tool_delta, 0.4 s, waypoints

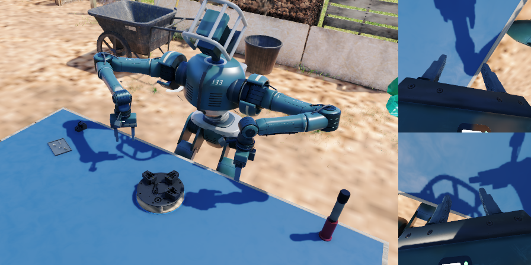R -274 869 1167, 1 100 1, -98 1 -18, 59. L 216 828 938, 0 100 1, 32 0 95, 74. Base. Camera 980, 4 57 82, 100 -7 0

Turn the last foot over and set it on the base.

R378608513500500543500 L500500499500500500500 B500500500
